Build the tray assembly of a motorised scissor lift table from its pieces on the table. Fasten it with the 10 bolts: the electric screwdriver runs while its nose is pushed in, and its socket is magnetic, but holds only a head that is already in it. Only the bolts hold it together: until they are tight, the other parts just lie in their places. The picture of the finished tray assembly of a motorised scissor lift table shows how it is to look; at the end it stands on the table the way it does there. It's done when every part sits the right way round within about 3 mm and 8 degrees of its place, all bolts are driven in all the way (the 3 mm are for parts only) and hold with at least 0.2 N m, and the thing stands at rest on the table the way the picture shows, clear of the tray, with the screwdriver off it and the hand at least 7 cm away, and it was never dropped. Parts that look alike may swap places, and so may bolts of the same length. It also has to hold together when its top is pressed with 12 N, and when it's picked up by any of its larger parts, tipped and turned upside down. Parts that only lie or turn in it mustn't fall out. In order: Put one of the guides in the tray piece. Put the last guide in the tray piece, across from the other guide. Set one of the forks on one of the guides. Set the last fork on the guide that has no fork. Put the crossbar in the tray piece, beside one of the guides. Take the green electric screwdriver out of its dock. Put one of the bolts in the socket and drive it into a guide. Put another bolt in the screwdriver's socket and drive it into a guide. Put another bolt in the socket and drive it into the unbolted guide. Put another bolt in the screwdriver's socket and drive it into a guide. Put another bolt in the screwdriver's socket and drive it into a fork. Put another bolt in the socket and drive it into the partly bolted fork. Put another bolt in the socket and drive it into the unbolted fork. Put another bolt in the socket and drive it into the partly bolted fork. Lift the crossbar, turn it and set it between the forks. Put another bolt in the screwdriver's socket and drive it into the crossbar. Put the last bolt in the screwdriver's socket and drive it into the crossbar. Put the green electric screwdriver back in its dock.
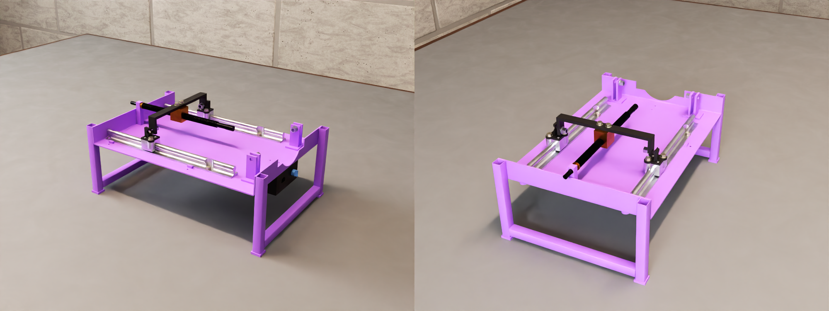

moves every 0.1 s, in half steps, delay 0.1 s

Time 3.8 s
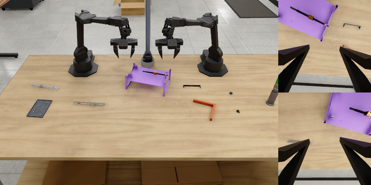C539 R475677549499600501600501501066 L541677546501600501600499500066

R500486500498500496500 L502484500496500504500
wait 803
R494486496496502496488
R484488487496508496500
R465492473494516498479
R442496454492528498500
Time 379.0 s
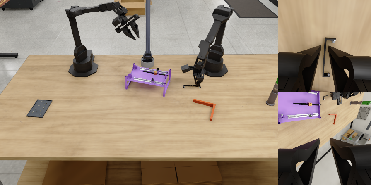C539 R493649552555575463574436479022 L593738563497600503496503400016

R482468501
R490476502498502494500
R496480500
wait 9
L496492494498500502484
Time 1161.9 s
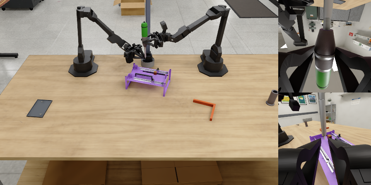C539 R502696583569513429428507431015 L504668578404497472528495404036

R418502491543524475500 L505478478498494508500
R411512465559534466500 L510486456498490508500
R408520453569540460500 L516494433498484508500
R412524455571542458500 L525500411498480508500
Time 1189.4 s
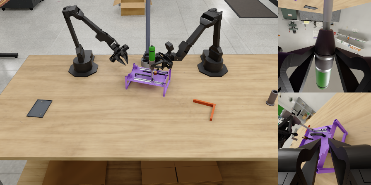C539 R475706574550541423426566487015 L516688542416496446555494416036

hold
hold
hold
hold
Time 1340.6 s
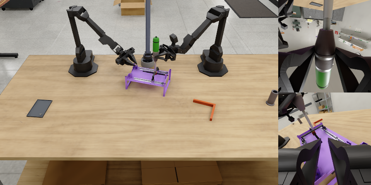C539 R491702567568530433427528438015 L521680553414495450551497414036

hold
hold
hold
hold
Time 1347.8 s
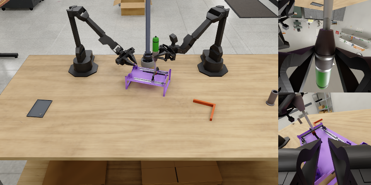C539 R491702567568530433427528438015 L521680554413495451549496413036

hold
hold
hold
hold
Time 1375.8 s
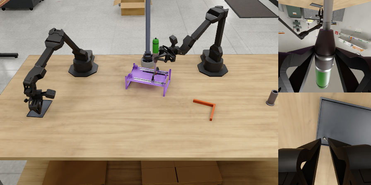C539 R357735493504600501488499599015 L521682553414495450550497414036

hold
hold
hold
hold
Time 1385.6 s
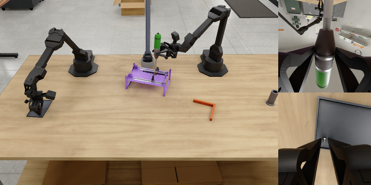C539 R356738493504600499490501600015 L523675554414490450551497414036

R496454486490500502500
R495444484
R500440486492500502500
R502438486492500502496
R502444488
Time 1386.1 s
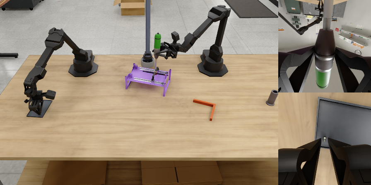C539 R357736494504600500490501600015 L523675554414490450551497414036

R502454488492500502500
R500466490494500502500
R500474492
R498474490494500502500
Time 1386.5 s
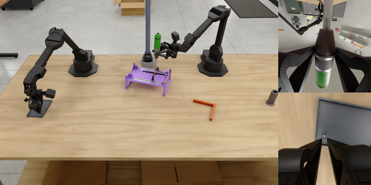C539 R357735494504600500490500600011 L523675554414490450551497414036

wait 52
R498482492496502502500
R498490490496506502500
R496500492498508502500
R496508496500508500500
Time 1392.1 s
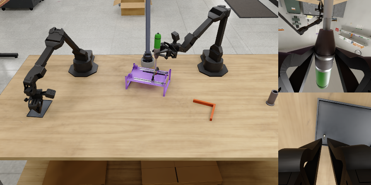C539 R357735494504600501493500600011 L523675554414490450551497414036

R498512496
R498512496
R498508494
hold
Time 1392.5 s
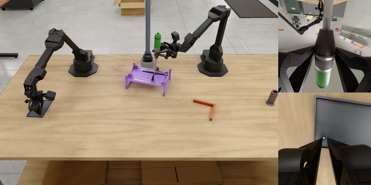C539 R357738494504600501494499600011 L523675554414490450551497414036

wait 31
R498496496
R498490496
R498488496496500500489
R498486496
hold
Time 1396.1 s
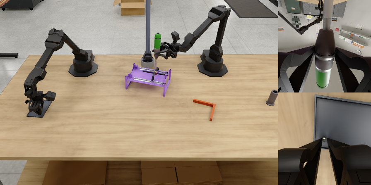C539 R357738494504600501495499600003 L523675554414490450551497414036

hold
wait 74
R498470492494500502500 L500450504494500510500
R498442488492500502500 L498430510494502512500
R502416488492498504500 L485418525494508510500
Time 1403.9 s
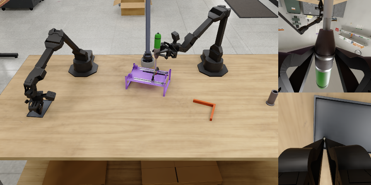C539 R357738494504600501495499600002 L523675554414490450551497414036

R512392490492496506500 L466410547494514510500
R532388501494492514500 L444420570494520508500
R561402516501488520500 L427434591496526506500
R589420533505480528500 L425438597496528506500
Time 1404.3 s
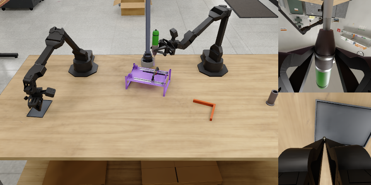C539 R358730495503600503493498600002 L518671559411491454546497411036

R610436548507474534500 L433442590498526504500
R614442560503468542500 L447450574498520504500
R612442566500466546500 L462454555498514504500
R608440566494460550500 L475458535498510506500
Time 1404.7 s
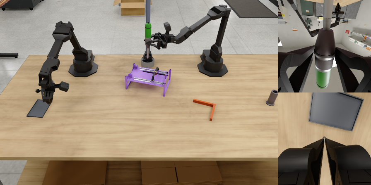C539 R376722503483598509481488597002 L507666575405493469532497405036

R606438562490454552500 L487462518
R608436556482448555500 L494462506498502510500
R610434550474442555500 L500458502
R614434544466438551500 L502456502496500512500
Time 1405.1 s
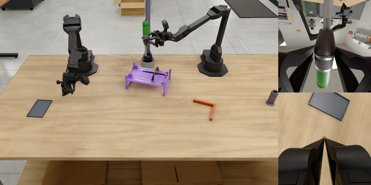C539 R394716514454589498462483591002 L505665578404494471529497404036

R617434538460434547500
R621434534455430542500
R625434532453428534500 L502456502
R627434534453428526500
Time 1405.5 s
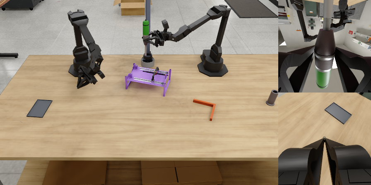C539 R413709521440571463436486576002 L505665578404493471529497404036

R627436536455430520500
R628438544454430514500
R630442550456430510500
R630446560458432503500
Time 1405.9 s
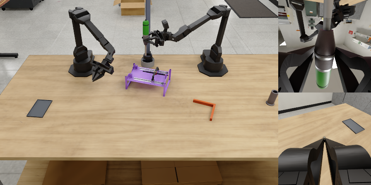C539 R433701527454551427413492549002 L505665578404493471529497404036

R628452568462432499500
R627456576464434495500
R625462582468434493500
R621470586472436493500
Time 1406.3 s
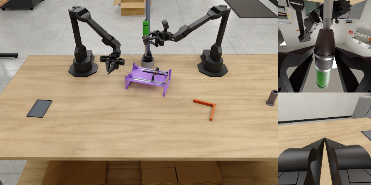C539 R454696538484534407401498516002 L505665578404493471529497404036

R619482592474436495500
R613490596478438495500
R610496602480440495500
R602502607484440493500
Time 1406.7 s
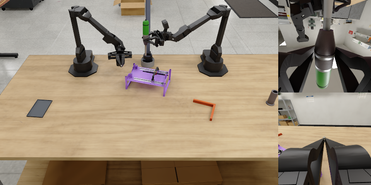C539 R472694553518522404402501482002 L505665578404493471529497404036

R598502613486440492500
R590504619490442492500
R582508623490444492500
R576506613494448492500
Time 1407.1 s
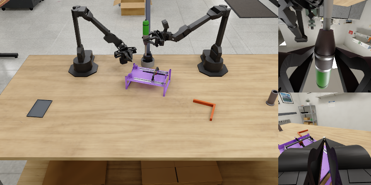C539 R486695568545515412411503455002 L505665578404493471529497404036

R573502596494454492500
R570496556496466492500
R569492514498478494500
R563486482
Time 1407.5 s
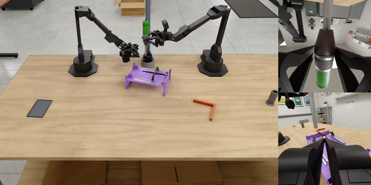C539 R498697584567510427426504433002 L505665578404493471529497404036

R553484466
R537484471
hold
R514484496498498496500
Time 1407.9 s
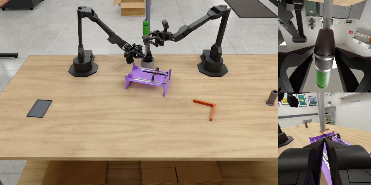C539 R505696580569510429428505431002 L505665578404493471529497404036

R506482500498498494500
hold
R502482500
hold
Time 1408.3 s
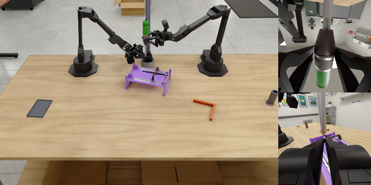C539 R506696580570509429429505430002 L505665578404493471529497404036

hold
hold
hold
hold
hold
hold
hold
hold
hold
hold
hold
hold
hold
hold
hold
hold
hold
hold
hold
hold
hold
hold
hold
hold
hold
hold
hold
hold
hold
hold
hold
hold
hold
hold
hold
hold
hold
hold
R502484500
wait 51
L502462502
L500472502498500508500
L496482502500502506500
L496484502
hold
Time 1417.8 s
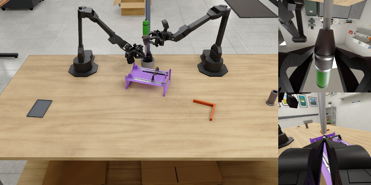C539 R506696580570509429429505430002 L505665578404493472529497404036

L500470500
L504462500496500510500
L504460500
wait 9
L504462500
L500470500496500508500
R502480500 L498482500496500504500
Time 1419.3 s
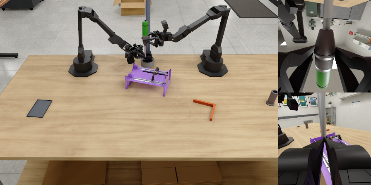C539 R506696580570509429429505430002 L505666578404494472528497404036

R504468500498500490500 L496502502498502498500
R506458502496500488500 L494516502498502494500
R506454502496500486500 L496514502498502494500
L496514502
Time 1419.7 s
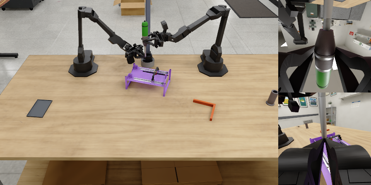C539 R506695580570509429429505430002 L504667578404495473527496404036

L498512500
R506458500 L498506498500500498500
R504468500498500490500 L500492498500500502500
R504474500498500492500 L500482498500500506500
R504476500498500494500 L500480496
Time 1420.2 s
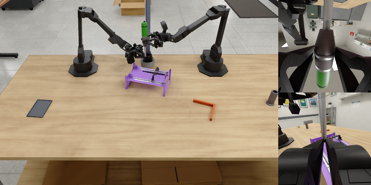C539 R506695580570509429429505430002 L504668579404496473527495404036

hold
R504476500
L500482498
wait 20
L502476498
R504478500 L504454500498500510500
R502482500500500494500 L508432502496500514500
L508422504
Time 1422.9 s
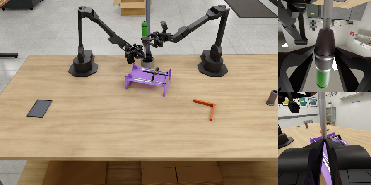C539 R506696580570509429428505430002 L504667579404495474527496404036

L510418504
hold
L510422502
L506440500496500514500
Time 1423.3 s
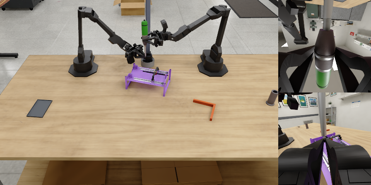C539 R506695580570509429429505430002 L504665579404495474526496404036

L504454500496500510500
L504456500
hold
hold
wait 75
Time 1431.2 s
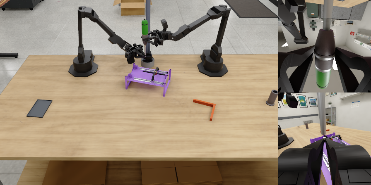C539 R506695580570509429429505430002 L504665579404495474526496404036

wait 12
R502484500500500496500
R502480498502500496500 L504468500
R502476498504500498500 L504478500498498510500
R502474498506500500500 L506482500498496512500
R502470498508500500500 L506486500
R504470498508500500500 L504484502
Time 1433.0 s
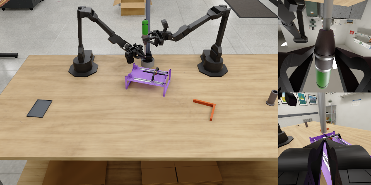C539 R506696580570512429429504430002 L505665578404493472528496404036

R504472500508500502500
R504472500508500500500 L504470500498500510500
R504472502508500500500 L504462500
L506462500498500510500
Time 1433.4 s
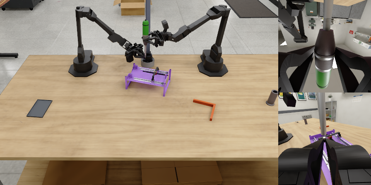C539 R506696580569519430428504430002 L505665579404492472528496404036

R504472500 L506462500
R504476500502500494500
R504482502502500496500
R504484502
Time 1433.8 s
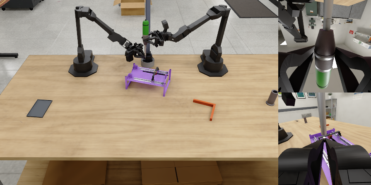C539 R506696580569521430428504430002 L505665579404492472528497404036

hold
R504480502
hold
hold
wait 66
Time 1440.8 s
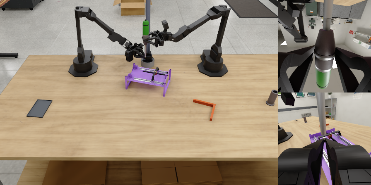C539 R506696580568522430428504431002 L505665579404493472528497404036

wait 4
L504462500
L500470500498500508500
L498478498
L496482496500500506500
L496484496
L498480496
hold
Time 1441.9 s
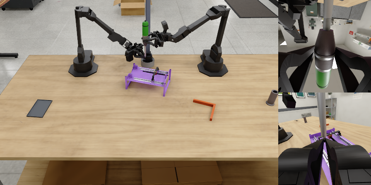C539 R506696580568522430428504431002 L504667578404493472528497404036

L502466498
L504460498496498510500
L504458498
hold
hold
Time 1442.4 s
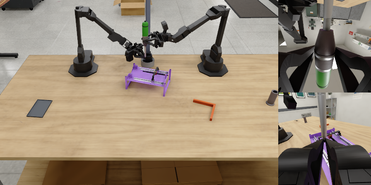C539 R506696580568522430428504431002 L504667578404494472529497404036

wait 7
L502460500498500510500
L500468500498500508500
R504478500 L498482498498500504500
R506466500498500490500 L498498500498500500500
R508456500496500488500 L496512500498502496500
R508454500496500486500 L496514500498502494500
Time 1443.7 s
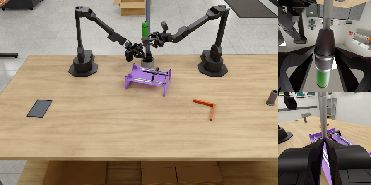C539 R506696580568522430428504431002 L504668578404494472529497404036

R508452500 L498516500
hold
R508456500496498488500 L500506498500498498500
R506466500496498492500 L500492498500498502500
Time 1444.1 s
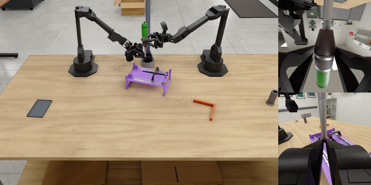C539 R506696580568521430428505431002 L504669578404495472528496404036

R504474502498498494500 L500482498500498506500
L500480500
hold
hold
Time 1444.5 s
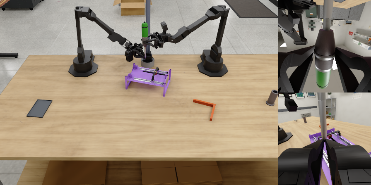C539 R505697580568522430428505431002 L504668578404495471529496404036

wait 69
R506472502
hold
hold
hold
hold
hold
hold
hold
hold
hold
hold
hold
hold
hold
hold
hold
hold
hold
hold
hold
hold
hold
R506474502 L500476502498500506500
R504478500498500494500 L504466500496500508500
R504482500500500494514 L504458500496500510500
R502482500500500494513
hold
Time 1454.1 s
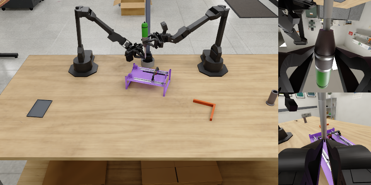C539 R505697580568522430428505431014 L504668578404495472529496404036

hold
R498480504
R486478514 L504462500
R469478523502502496500
R449480530506504496500 L504460500
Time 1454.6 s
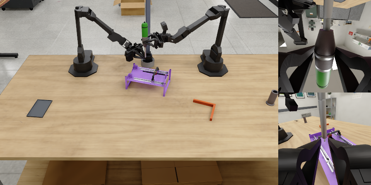C539 R504697582568522430428505431015 L504668578404495471529496404036

R436488514516508495500 L508458494496498510500
R427502484530516495500 L519456483496496512500
R422518453544526494500 L533454467496490514500
R416532431560532490500 L548456448496486514500
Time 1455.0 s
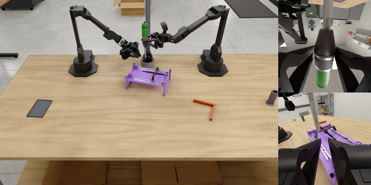C539 R494698581563531429423513437015 L505669576405495470530496405036

R415536427565536484500 L562456434496482514500
R424530437563534480500 L573460423494478514500
R438522454553528478500 L577464423494476514500
R457512469541520481500 L574466431494478514500
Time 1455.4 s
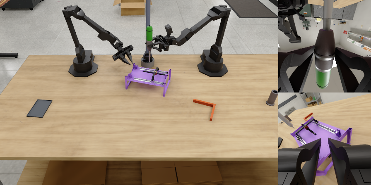C539 R481705570553551432415537462015 L514670565409494460540496409036

R471502483527514483500 L560476446494482512500
L543496461496488510500
R494492498508504492500 L527510475496492508500
R500490498 L514516488
